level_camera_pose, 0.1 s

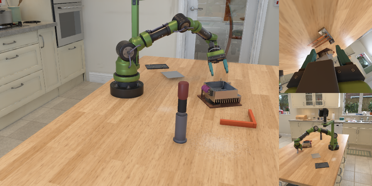R 442 419 1393, 10 71 -69, 96 -25 -12, 68. Camera 485, 0 36 93, 100 0 0
R610605598510571431596475488068

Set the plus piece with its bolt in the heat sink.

R610604597502580440591473467068
